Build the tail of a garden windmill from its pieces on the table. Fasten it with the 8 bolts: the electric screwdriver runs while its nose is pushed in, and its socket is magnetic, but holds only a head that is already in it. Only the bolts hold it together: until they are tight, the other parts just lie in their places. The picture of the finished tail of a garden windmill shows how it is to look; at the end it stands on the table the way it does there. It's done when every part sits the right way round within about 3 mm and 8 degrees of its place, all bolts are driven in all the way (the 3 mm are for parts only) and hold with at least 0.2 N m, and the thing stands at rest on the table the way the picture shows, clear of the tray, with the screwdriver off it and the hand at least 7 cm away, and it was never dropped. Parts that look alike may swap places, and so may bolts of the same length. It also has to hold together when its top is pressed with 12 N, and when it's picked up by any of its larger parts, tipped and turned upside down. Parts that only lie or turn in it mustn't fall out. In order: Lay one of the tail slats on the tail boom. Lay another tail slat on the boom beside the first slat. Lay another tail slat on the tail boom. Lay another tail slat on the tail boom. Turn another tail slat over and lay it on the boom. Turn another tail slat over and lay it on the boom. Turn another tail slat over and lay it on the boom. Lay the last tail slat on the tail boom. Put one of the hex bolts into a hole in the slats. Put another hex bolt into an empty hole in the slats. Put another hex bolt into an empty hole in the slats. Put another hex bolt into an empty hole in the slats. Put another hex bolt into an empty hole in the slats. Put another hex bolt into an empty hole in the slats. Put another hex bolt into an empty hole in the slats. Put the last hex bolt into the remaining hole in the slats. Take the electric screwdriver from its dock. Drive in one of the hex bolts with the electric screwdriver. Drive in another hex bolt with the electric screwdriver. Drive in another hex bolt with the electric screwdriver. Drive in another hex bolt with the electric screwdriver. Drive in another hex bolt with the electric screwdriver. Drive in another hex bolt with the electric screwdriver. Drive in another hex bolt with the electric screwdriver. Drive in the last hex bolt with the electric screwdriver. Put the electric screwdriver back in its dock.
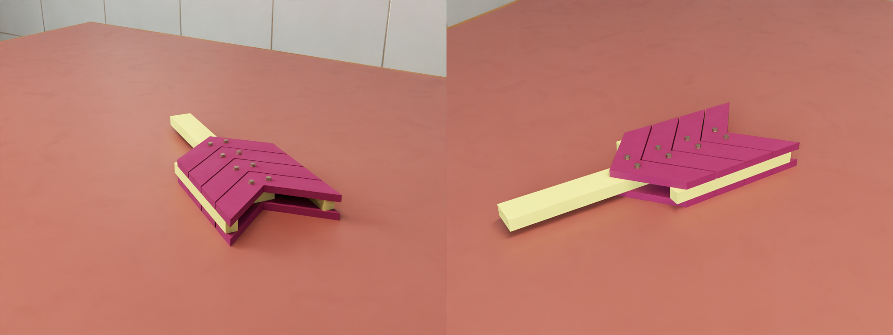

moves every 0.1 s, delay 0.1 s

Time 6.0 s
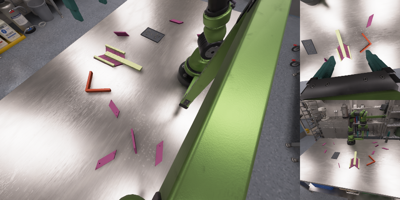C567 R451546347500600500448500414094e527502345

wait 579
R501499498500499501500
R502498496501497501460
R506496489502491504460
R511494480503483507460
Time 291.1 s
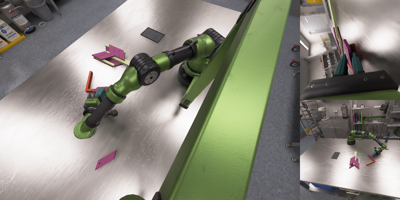C567 R434622318496537593501593463019e491563304

hold
R500500500500500500496
hold
R500501500500500499497
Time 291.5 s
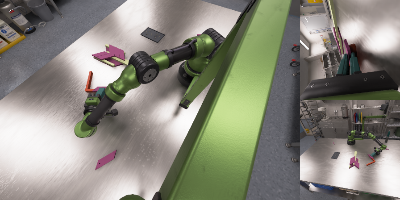C567 R434622319496537593501593463009e491562304

hold
R500502499499500500497
R500502499499500500497
hold
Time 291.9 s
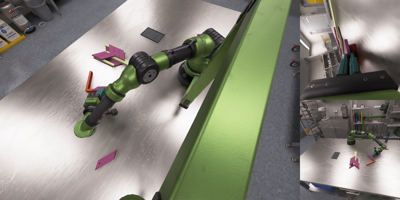C567 R433621319497536593501593464008e491562304

hold
R500502499499499500497
hold
R500502499499500500500
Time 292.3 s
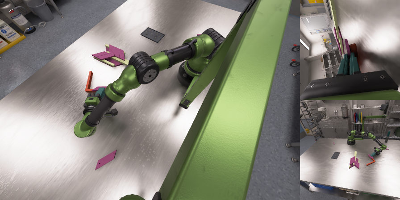C567 R433621319496536593501593464008e491562304

hold
hold
hold
hold
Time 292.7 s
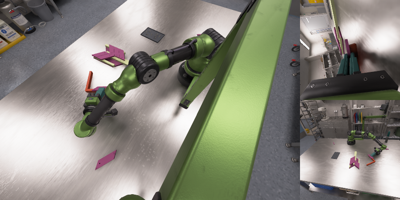C567 R433621319497536593501593464008e491562304

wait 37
R501501498e497499505
R501497498
R501491498497499499500
R500486501492497499500
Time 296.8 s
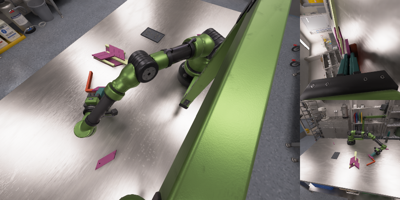C567 R434621319496537593501593463008e490562305

R501484505484494498500
R503485510476490497497
R505488514467485495500
R507491516462483492500e512443588
